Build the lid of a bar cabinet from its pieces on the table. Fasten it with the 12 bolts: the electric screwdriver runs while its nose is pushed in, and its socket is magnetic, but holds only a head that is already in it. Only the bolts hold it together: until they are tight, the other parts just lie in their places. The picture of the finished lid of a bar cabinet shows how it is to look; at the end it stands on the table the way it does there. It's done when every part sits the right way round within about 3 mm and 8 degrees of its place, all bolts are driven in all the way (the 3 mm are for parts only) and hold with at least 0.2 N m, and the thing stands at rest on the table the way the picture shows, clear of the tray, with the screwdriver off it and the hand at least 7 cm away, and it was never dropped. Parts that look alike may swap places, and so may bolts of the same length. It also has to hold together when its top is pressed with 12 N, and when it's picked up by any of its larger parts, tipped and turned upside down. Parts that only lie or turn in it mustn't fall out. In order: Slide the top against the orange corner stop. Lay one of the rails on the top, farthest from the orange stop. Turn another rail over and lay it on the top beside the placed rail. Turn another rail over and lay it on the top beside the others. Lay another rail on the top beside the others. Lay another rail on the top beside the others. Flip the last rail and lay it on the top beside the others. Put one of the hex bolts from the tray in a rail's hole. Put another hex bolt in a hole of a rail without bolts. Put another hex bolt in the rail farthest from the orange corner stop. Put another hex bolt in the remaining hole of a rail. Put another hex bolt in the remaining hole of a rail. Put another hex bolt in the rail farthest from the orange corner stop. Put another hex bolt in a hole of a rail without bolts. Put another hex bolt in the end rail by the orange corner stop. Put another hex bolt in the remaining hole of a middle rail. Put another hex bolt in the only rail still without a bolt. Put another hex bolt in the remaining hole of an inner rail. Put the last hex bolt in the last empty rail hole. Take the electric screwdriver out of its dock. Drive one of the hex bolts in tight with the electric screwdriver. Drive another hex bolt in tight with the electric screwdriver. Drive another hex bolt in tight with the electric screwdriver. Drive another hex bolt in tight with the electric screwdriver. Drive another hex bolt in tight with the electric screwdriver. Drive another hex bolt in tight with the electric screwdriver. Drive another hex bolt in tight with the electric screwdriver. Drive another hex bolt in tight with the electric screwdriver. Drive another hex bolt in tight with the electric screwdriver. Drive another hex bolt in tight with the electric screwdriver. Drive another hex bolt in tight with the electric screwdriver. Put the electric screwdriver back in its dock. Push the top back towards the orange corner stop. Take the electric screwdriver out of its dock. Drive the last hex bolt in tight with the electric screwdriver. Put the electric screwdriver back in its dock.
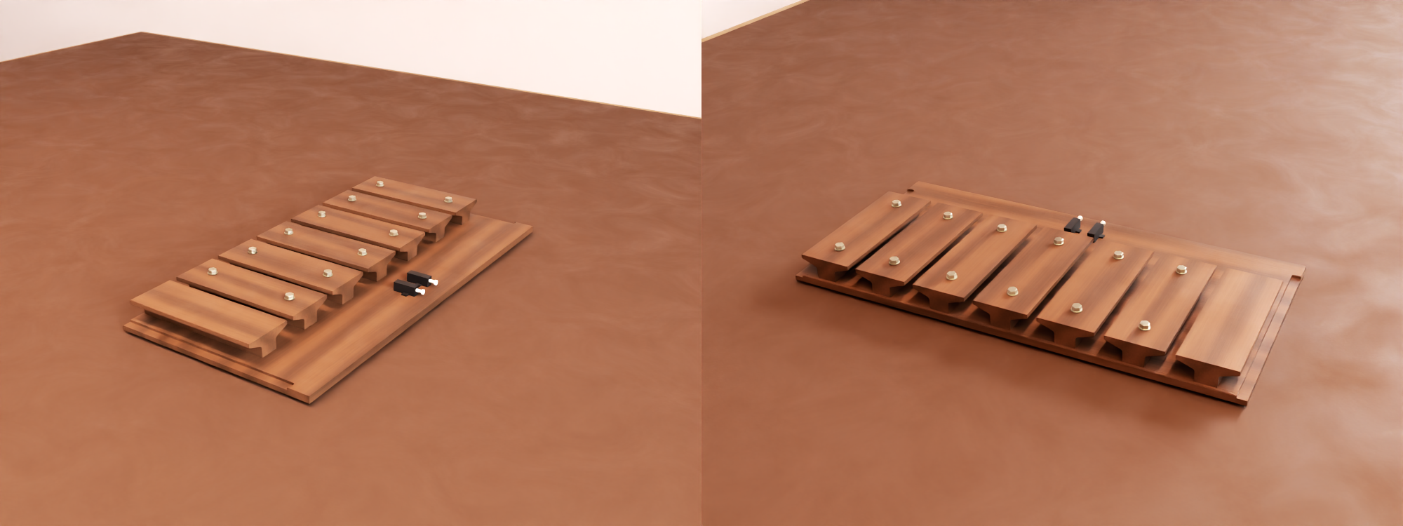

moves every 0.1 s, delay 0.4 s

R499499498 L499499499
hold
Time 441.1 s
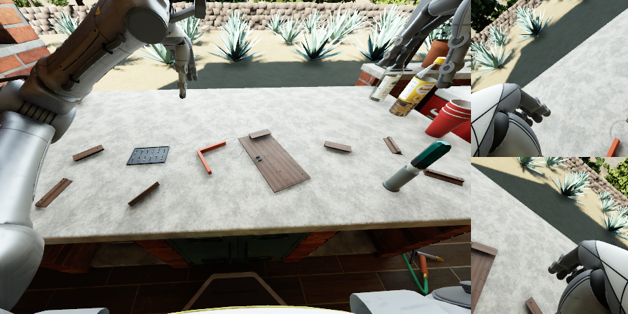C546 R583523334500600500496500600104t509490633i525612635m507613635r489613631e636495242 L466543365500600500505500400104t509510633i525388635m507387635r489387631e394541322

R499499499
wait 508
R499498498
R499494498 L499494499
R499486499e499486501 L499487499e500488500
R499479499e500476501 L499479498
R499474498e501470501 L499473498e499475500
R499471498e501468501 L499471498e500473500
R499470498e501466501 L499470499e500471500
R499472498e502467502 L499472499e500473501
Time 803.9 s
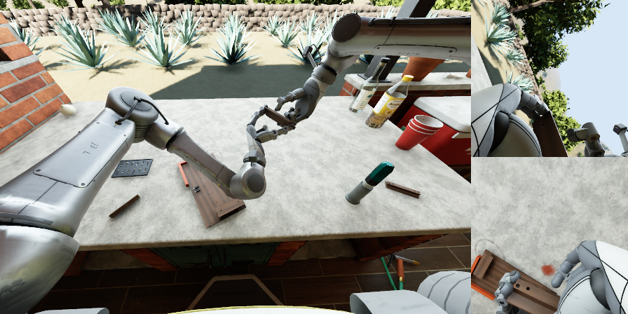C546 R531566360414534462531594515030t514519623i516583623m507547580r489544571e621511304 L530565359578467553556498417099t509506634i526391635m507392636r489453560e435549333

Lt499487502
Lt499487502
Lt498487502
Lt498487502
Lt498487502
Lt498487502
Lt498487502
Lt498487502
Lt498487502
Lt498487502
Lt498487502
Lt498487502
Lt498487502
Lt498487502
Lt498487502
Lt498487502
Lt498487502
Lt498487502
Lt498487502
Lt498487502
Lt498487502
R502498500 Lt498487502
R506496501 Lt498487502
R514493505501500499500 Lt497487502
R523490509501500498500 Lt497487502
R530487511503498495500 L498500497498499502500t497487502
R533486511506496492500 L496502495493497504500t497486502
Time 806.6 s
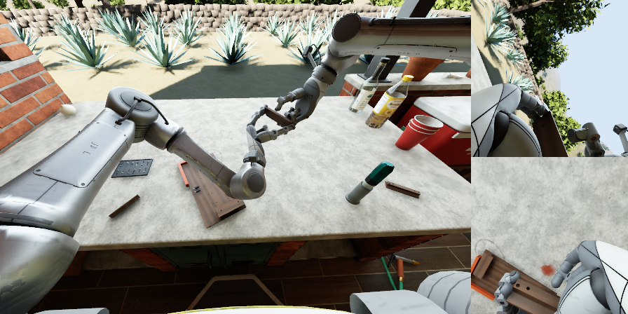C546 R531566360414534462531594515030t514519623i516583623m507547580r489544571e621511304 L530565359578467553556498417099t509506634i526391635m507392636r489453560e435549333

R531486509509495489500 L494502493491496505500t497486502
R527487506510495487500 L493502493490496505500t497486502
R524489505511494486500e498489496 L493503493488496506500t497487502
R523490505511494485500 L492504492486495507500t497487502
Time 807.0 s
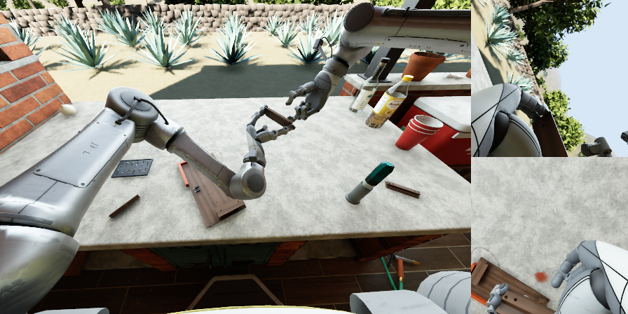C546 R539563363415536462533593516030t514519623i516583623m507547580r489544571e623511302 L530566359578468553556498417099t509507634i526391636m507392636r489453560e435549333

R523491504511494485500 L491504491486494508500t497486502
R522492503511494485500 L491504492485494508500t497486502
R522493503511494485500 L492505492485494508500t497486502
R522494504511493485500 L492506492485493508500t497487502e504489500
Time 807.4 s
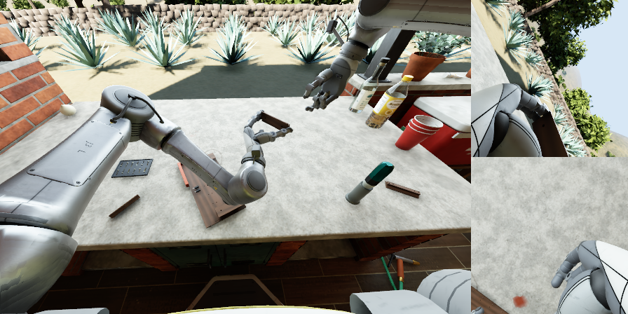C546 R555558368427557463547582533030t514519623i516583623m507547580r489544571e624507299 L528568357577485562561490422099t509507634i526391636m507392636r489453560e433548333

R523495504511493485500e503497494 L492506491485493508500t497487502e508475500
R523495504511494485500 L491505491484493507500t497487502e508466499
R522495503512494485500 L490504491484493507500t497486502e507462498
R522499503511494486500 L490507491484493508500t497486502e507464496
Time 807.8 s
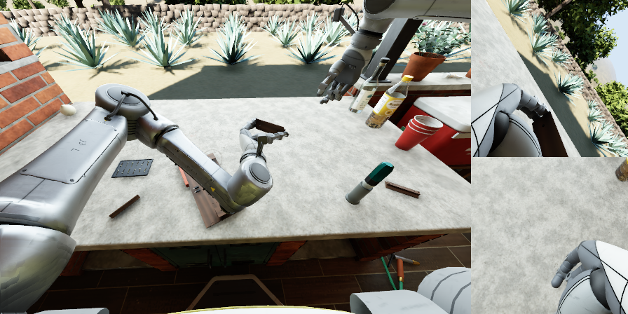C546 R566556371445577468560563549030t514519623i516583623m507547580r489544571e625505295 L524572354571509570570481431099t509507634i526391636m507392636r489453560e432547333

R521498504511494486500 L490506492484493508500t497487502e507462494
R522499503511494485500 L490507493484493508500t497487502e507461492
R520499502511494486500 L490507493484492507500t497487502e508461490
R518500501510495488500 L490508492484492507500t497487502e509462489
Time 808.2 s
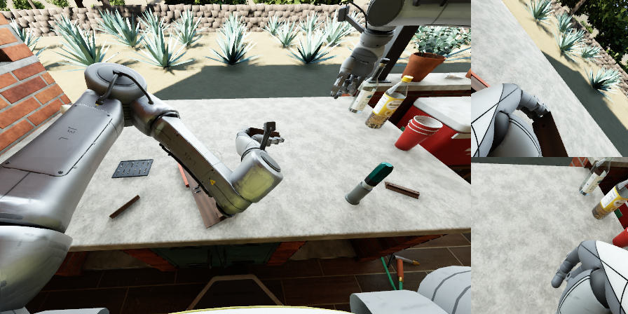C546 R578556373466591477565540564030t514519623i516583623m507547580r489544571e627504291 L520577351562532572579474444099t509507634i526391636m506392636r489453560e435535332

R515500501508496490500 L490508492484492507500t497487502e507472491
R512500502506497492500 L490509492484492507500t497487502
R507500501503498495500 L489511491483492507500t497487502
L489511492484491506500t496487502
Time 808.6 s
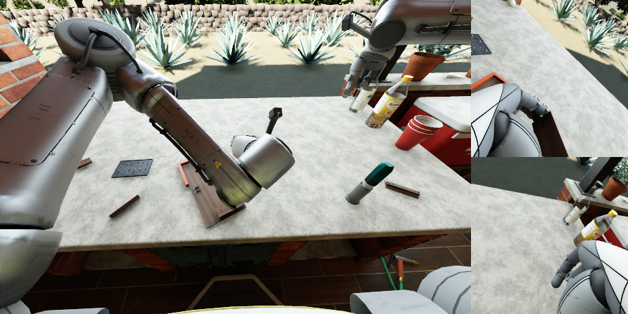C546 R588555376488599491565515575030t514519623i516583623m507547580r489544571e631505287 L515581348550555567587472459099t509507634i526391636m506392636r489453560e439518329

L488511492485491506500t496487502
R499499499501500500500 L488512492485491506500t496487502
L488513491485491506500t496487502
L488514491485490505500t496487502
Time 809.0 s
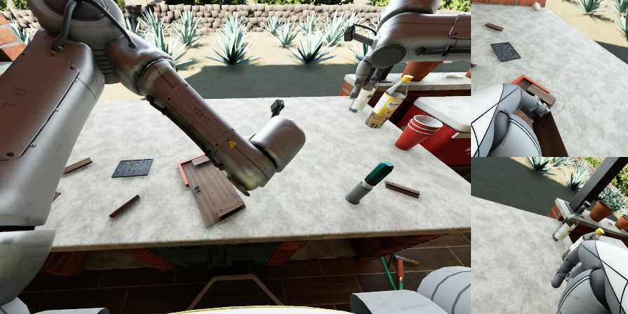C546 R594555377500600499562501579030t514519623i516583623m507547580r489544571e633507284 L510587344536574557593473477099t509507634i526391636m506392636r489453560e441511327

L488515491485490505500t496487502
L487517490485489505500t496487502
L486518490486488505500t496487502
L485519490487488504500t496487502
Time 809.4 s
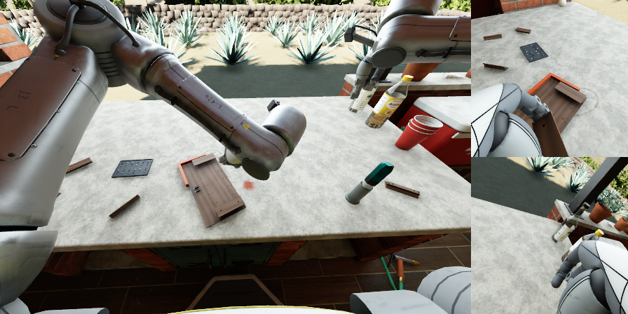C546 R594555377500600500562500579030t514519623i516583623m507547580r489544571e633507284 L505593340522588543597478496099t509507634i526391636m506392636r489453560e441513327

L484521489488488504500t496487502
L484522489488487503500t496487502
L484523488489486503500t496487502e494519504
L484524488490486503500t496487502
